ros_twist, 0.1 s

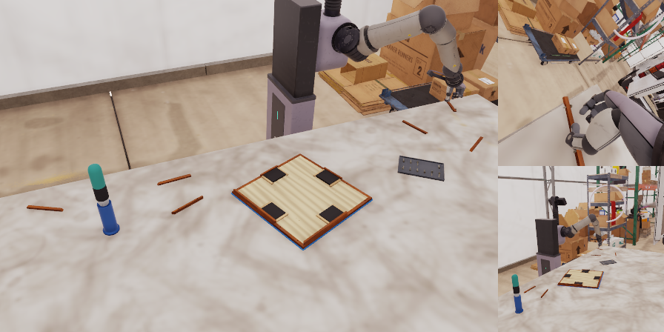R 491 -290 19, -1 1 -100, 96 27 -1, 11, tips 14 23 91, 14 56 92, 5 37 62, -8 34 55. Base. Camera -863 -1484 914, 28 74 -61, 93 -36 0

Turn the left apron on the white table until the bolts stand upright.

twist: {linear: {x: -0.015, y: -0.039, z: 0.006}, angular: {x: 0.00, y: -0.01, z: -1.28}}
gripper: {position: 0.010}
thumb: {thumb_x: 0.000, thumb_y: 0.000, thumb_z: 0.000}
index: {index_x: 0.000, index_y: 0.000, index_z: 0.000}
middle: {middle_x: 0.000, middle_y: 0.000, middle_z: 0.000}
ring: {ring_x: 0.000, ring_y: 0.000, ring_z: 0.000}
cmd_vel: {linear: {x: 0.000, y: 0.000}, angular: {z: 0.00}}
